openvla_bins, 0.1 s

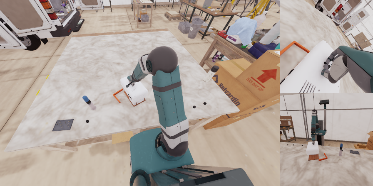R -76 -80 876, 6 53 84, -49 -72 49, 0, tips 18 40 106, 19 55 106, 7 45 63. Base. Camera 846, 0 -59 -80

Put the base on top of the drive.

127 128 128 128 128 128 0 128 128 128 128 128 128 128 128 128 128 128 128
